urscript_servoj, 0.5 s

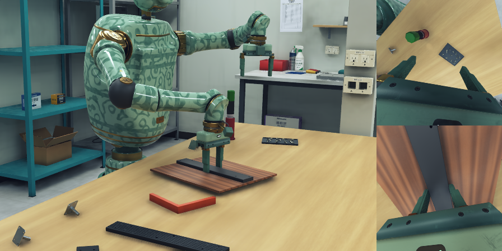R joints 68 47 -74 97 99 -101 99, 498 -259 30, 0 0 -100, -35 -94 0, 48. L joints 103 64 -75 115 148 -133 52, 437 306 282, 0 -1 -100, 76 65 -1, 110. Torso joints 276. Base. Camera 1165 -1787 502, -44 88 -20, 89 45 2
servoj([1.1852, 0.8238, -1.2877, 1.6871, 1.7313, -1.7703, 1.7320]) # right
rq_move(144) # right
servoj([1.7982, 1.1137, -1.3099, 2.0127, 2.5838, -2.3229, 0.9080]) # left
rq_move(0) # left
set_torso([0.276])
set_base([0.000, 0.000, 0.0000])

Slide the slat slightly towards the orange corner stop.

servoj([1.1752, 0.8530, -1.2743, 1.7351, 1.7447, -1.7879, 1.4750]) # right
rq_move(168) # right
servoj([1.7968, 1.1154, -1.3088, 2.0146, 2.5820, -2.3213, 0.9073]) # left
